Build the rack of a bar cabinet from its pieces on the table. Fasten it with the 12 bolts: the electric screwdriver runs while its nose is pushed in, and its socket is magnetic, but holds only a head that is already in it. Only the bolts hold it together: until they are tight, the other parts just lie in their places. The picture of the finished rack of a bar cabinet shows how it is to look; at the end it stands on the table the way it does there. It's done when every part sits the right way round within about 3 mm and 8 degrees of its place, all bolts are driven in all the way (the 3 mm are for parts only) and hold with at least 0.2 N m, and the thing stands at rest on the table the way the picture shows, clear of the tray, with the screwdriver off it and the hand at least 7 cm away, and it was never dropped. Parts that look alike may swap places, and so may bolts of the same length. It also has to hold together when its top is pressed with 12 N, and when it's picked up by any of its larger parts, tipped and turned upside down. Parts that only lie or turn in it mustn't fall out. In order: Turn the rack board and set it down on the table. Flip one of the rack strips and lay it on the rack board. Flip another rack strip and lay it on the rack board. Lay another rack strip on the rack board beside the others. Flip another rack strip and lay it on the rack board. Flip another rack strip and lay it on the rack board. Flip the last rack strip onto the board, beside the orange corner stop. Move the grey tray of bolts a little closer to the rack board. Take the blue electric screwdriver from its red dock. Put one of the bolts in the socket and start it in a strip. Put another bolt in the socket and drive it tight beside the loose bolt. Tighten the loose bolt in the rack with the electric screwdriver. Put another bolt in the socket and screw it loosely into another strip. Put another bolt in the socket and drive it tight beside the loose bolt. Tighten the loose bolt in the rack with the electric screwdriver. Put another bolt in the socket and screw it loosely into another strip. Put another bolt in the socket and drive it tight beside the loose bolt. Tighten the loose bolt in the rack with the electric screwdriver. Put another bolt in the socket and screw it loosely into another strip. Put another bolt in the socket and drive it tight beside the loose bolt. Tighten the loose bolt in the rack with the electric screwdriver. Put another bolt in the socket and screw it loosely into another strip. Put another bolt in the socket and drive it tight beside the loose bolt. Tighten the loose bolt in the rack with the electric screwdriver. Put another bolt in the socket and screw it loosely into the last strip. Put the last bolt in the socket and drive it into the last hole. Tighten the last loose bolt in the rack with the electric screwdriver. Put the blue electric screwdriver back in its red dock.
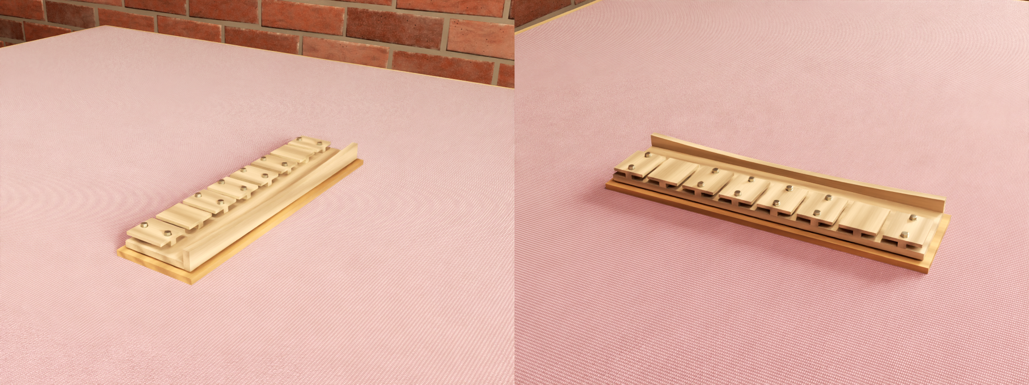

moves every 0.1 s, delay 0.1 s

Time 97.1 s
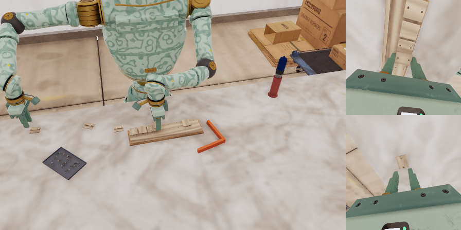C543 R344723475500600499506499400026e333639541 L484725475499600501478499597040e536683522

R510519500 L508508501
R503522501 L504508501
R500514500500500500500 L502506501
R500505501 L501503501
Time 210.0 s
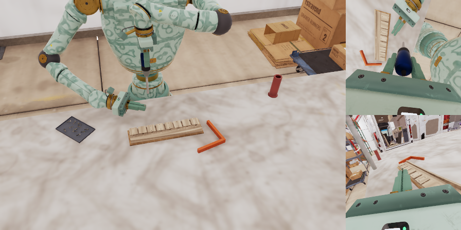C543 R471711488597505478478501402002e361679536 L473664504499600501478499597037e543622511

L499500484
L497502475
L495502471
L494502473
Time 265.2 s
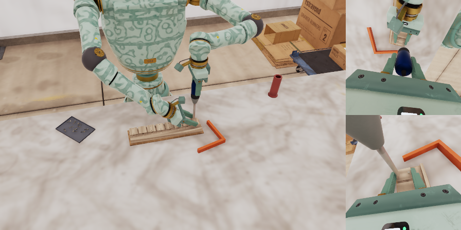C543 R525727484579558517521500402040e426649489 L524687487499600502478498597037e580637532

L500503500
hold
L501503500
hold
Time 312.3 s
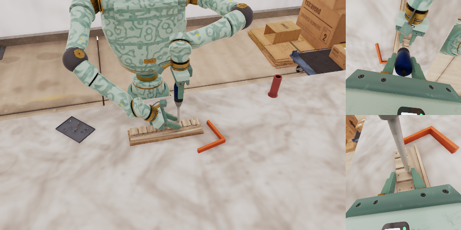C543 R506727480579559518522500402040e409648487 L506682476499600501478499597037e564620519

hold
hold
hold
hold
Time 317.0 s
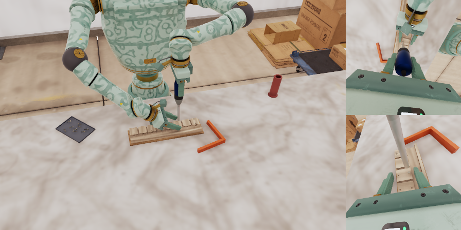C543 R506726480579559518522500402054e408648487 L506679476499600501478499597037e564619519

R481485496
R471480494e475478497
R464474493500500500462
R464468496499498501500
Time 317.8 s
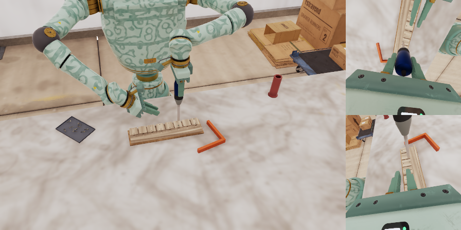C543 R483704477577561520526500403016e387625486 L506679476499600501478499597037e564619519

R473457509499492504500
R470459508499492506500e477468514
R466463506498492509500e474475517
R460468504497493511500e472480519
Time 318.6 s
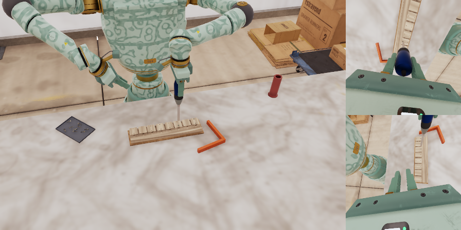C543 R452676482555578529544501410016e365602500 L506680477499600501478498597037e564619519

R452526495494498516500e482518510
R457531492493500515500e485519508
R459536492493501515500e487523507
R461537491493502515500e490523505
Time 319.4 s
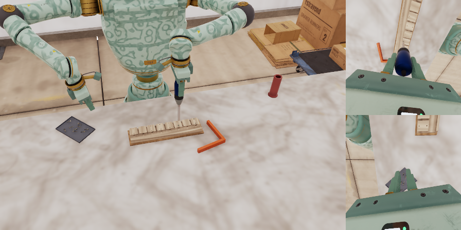C543 R414701475518598511543502410016e352617508 L506679476499600501478499597037e565618519

R467540490492504512500
R474538494494503509500
R482534496496502505500
R490526498
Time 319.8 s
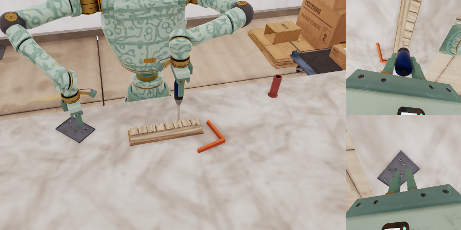C543 R401718471502600501538500407016e351624508 L506679477499600501478499597037e564619519

R495518500499500501500
R499508501
hold
hold
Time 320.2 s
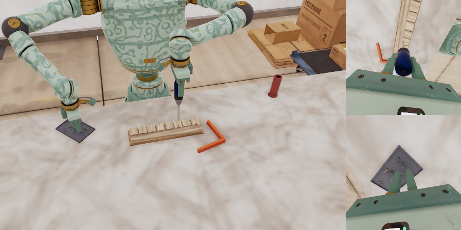C543 R398726471500600499537499407016e353628507 L506679476499600501478499597037e564618519

hold
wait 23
R500501500
R503504501
R505508502
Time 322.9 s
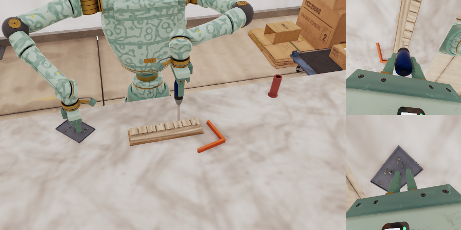C543 R398727471500600499537499407016e353628507 L506679476499600501478499597037e564618519

R504510501
R501510501
R499506501
R499503501
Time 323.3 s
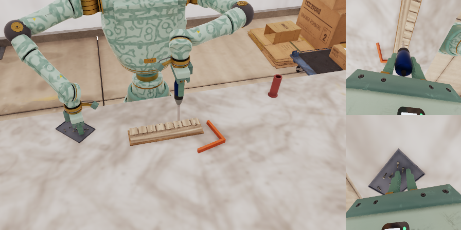C543 R400731471500600499537499407016e355630505 L506679476499600501478499597037e564618519

hold
hold
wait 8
R500500500500500500493
hold
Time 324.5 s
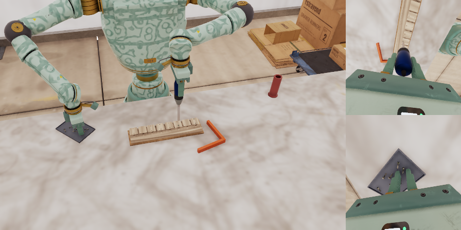C543 R399732471500600499537499407016e355631505 L506679476499600501478499597037e564618519

R500499500500500500497
R500499501
R500499501500500500497
hold
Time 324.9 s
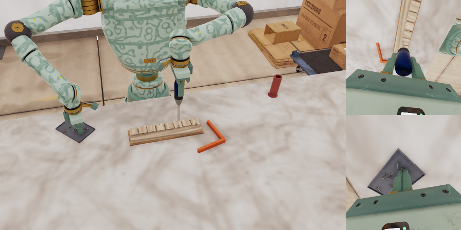C543 R399732471500600499537499407002e355631505 L506679476499600501478499597037e564618519

hold
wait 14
R500498500 L497497501
R500495500 L492494503
R500490501 L486491505
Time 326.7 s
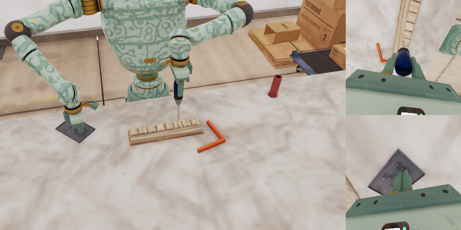C543 R399731471500600499537499407002e355631505 L505679477499600501478499597037e564618519

R500484501 L480488507
R503483501499501498500 L477486509
R509490504498503493500 L476486509
R518496507498505487500 L475487509
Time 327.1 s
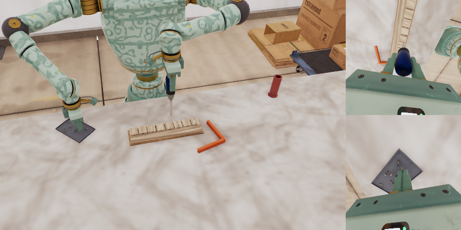C543 R400725471503600498536497407002e353628507 L497674480499600501478499597037e559615517

R526497510497507480500 L476486508
R532495511497509476500 L477485508
R533494512498509475500 L477484509
R533493511499509475500 L477485510
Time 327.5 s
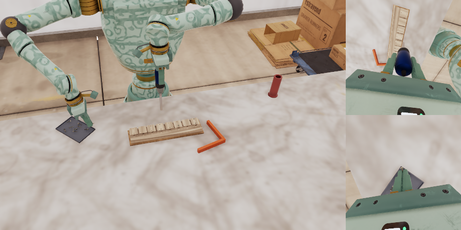C543 R411724475527596493525487404002e347631513 L488669482499600501478499597037e552610514

R534492512499509473500 L476486510
R533491512500509473500 L475487509
R533491513500508473500 L475488509
R531492511501507475500 L479492508
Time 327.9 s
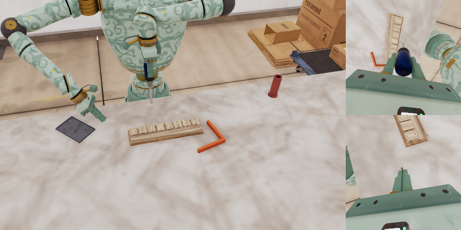C543 R427721480562577487503480402002e344634519 L476663487499600501478499597037e544605513

R527493510501506478500 L486500505
R523494509501505480500 L492506503
R523493509502504480500 L496507502
R525492510502504479500 L498505502
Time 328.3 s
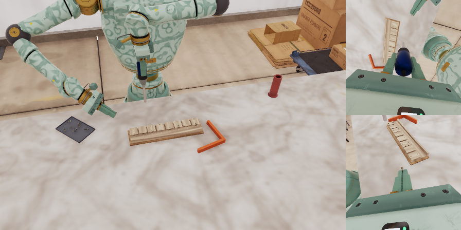C543 R439718484582554482490484402002e343644524 L470664489499600501478499597037e539604512

R527491510502504478500 L500504501
R528490510503504476500e511544525
R530490510504504475500
R532491508504503477500
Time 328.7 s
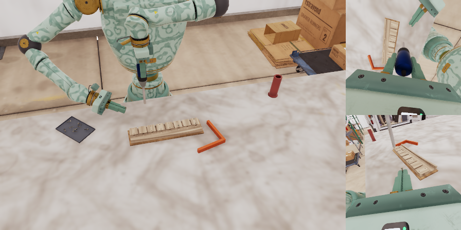C543 R449715488593530480482492402002e346660534 L470666489499600501478499597037e538606512

R534493506502501482500
R537496501501500490500
R535498497
R525499497
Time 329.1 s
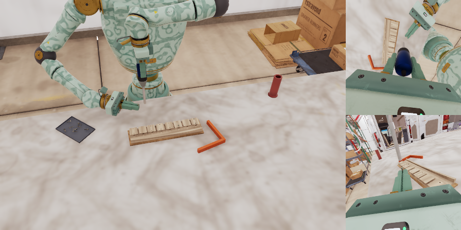C543 R466712490598505478478501402002e356677539 L470666489499600501478499597037e538606512

R514499499
R506499500
hold
hold
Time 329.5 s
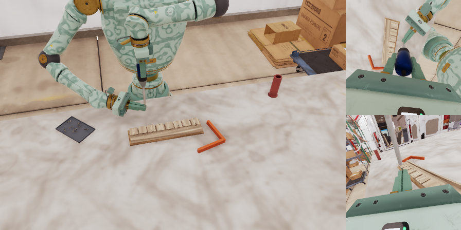C543 R472711489597505478478501402002e361679536 L470666489499600501478499597037e538606512

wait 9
L500500501
L501503501
L501505500
L501504500
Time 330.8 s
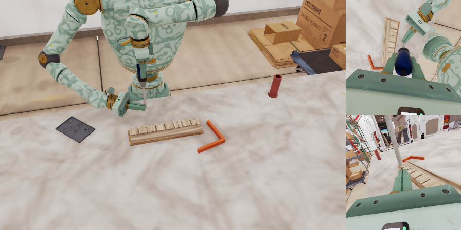C543 R471711489597505478478501402002e361679536 L470667489499600501478499597037e539606512

L500503501
R500499501 L500504501
L500505501
L500506501
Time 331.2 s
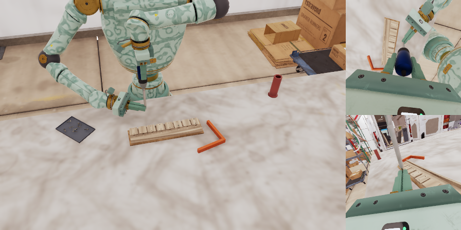C543 R471712489597506478478501402002e361679536 L470669489499600501478499597037e539607512

L500506501
L500505501
hold
hold
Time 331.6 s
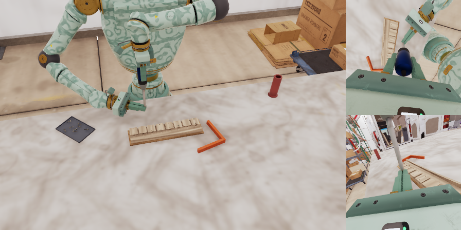C543 R471712489597506478478501402001e361679536 L470670489499600501478498597037e539609511

L501501501
L501499501
L501498501
hold
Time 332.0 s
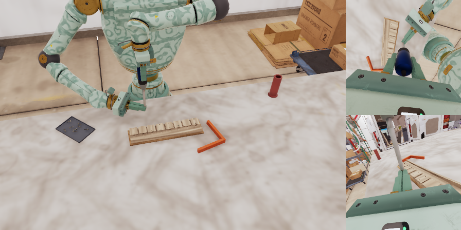C543 R471712489597506478478501402001e361679536 L470670489499600501478498597037e539608511

hold
hold
hold
hold
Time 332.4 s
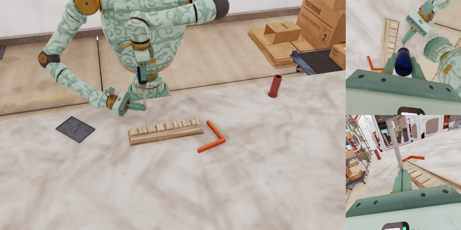C543 R472712489597506478478501402001e361679536 L470670489499600501478499597037e539608511

hold
hold
hold
hold
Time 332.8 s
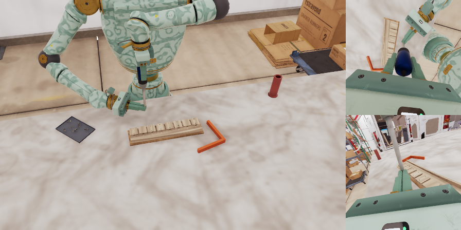C543 R472712489597506478478501402001e361679536 L470670489499600501478499597037e539608511

hold
hold
hold
L500501501
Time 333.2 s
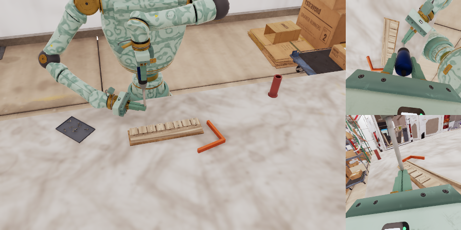C543 R472712489597506478478501402001e361679536 L470670489499600501478498597037e539608511

L500503501
L500505501
L501505500
hold
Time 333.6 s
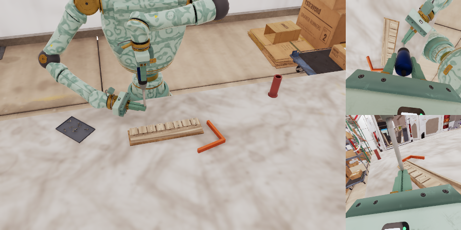C543 R471712489597506478478501402002e361679536 L470670489499600501478499597037e539608511

hold
L500502501
hold
hold
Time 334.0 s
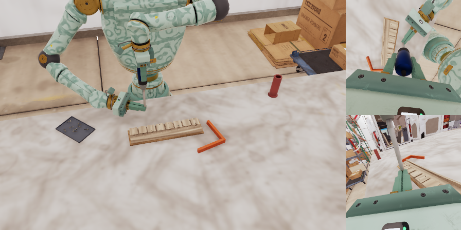C543 R471712489597506478478501402002e361679536 L470671489499600501478498597037e539609511

L501500501
L501498501
hold
L500499500
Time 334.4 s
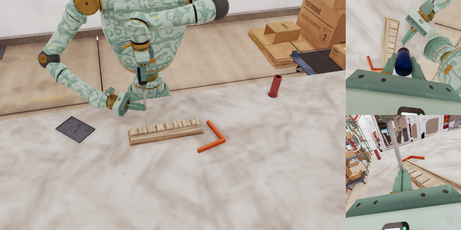C543 R472712489597506478478501402002e361679536 L470670489499600501478499597037e539608511

hold
hold
hold
hold
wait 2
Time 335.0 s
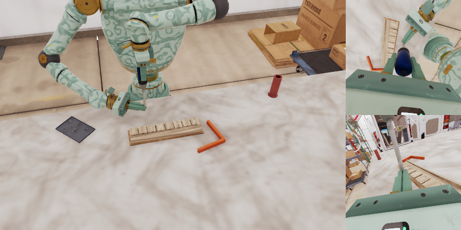C543 R471712489597506478478501402002e361679536 L470670489499600501478498597037e539608511

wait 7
R500499501500500500540
R500499501500500500540 L500498501
R500500500500500500540 L502495500
R500502499500500500521 L507490499
R506504497500498503500 L514490498
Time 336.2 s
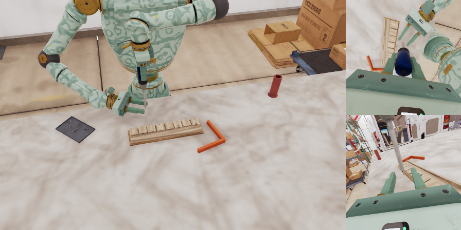C543 R471711489597506478478501402042e361679536 L471670489499600501478499597037e539608511

R520506495500493510500 L524496497
R531508493500489516500 L532502496
R534509491499488519500 L535505496
R533509490499487520500e534455427 L534505496
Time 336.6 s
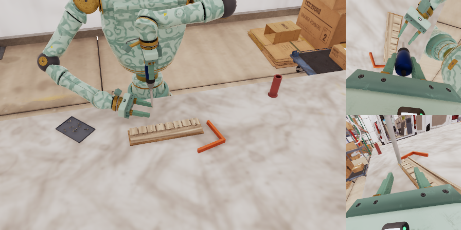C543 R479714487598518487487499401056e365675523 L480668487499600501478499597037e547607513

R532507491500486520500 L533505495
R530507491500486520500 L533505495
R529508491500486520500 L532506496
R527509490499488517500 L528509496
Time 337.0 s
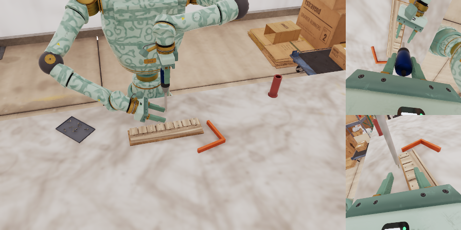C543 R493718483590544506508498400056e383656495 L495671485499600501478499597037e559610517

R524509492499492511500 L523515497
R518509496500496505500 L515518498
R510507499 L506515500
R503505501 L501509501
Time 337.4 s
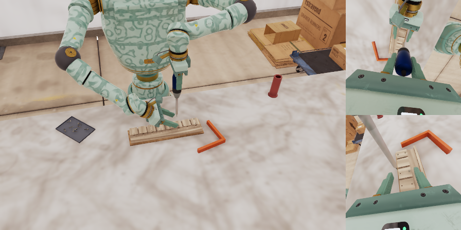C543 R503722479579558517521500402056e403647487 L505678483499600501478499597037e566616520

L499503501
hold
hold
hold
hold
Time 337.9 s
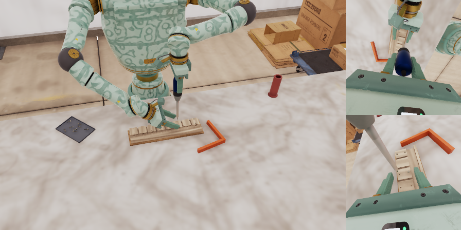C543 R504724480579559517521500402056e404648487 L505681483499600501478499597037e567618520

hold
L500499501
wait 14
R500500501500500501494
R503502501 L500499500
R505505502499500500496 L500501500
R504507502
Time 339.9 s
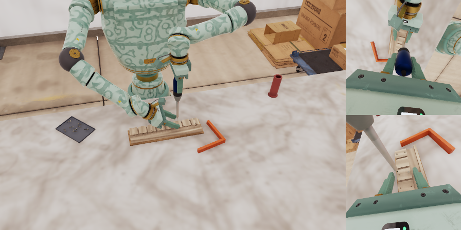C543 R505724480579559517521500402050e405648487 L505681483499600501478499597037e567618520

R502506501500500500500 L499501500
hold
L500499501
hold
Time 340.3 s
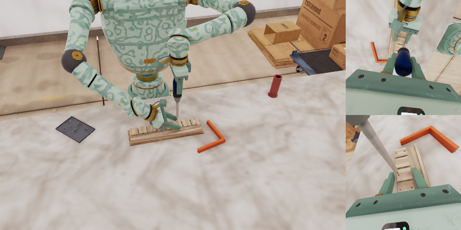C543 R506727480579559517521500402048e407650488 L505682483499600501478499597037e566618520

R500499500500500500496
hold
R500500501500500500497
R500500501
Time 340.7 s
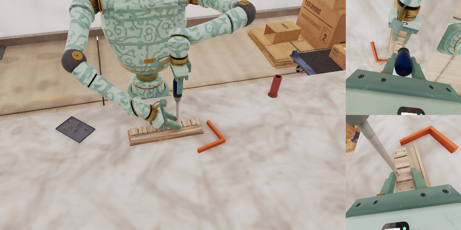C543 R506727480579559517521500402044e407650488 L505682483499600501478499597037e567618520

R500499501500500500460
hold
hold
hold
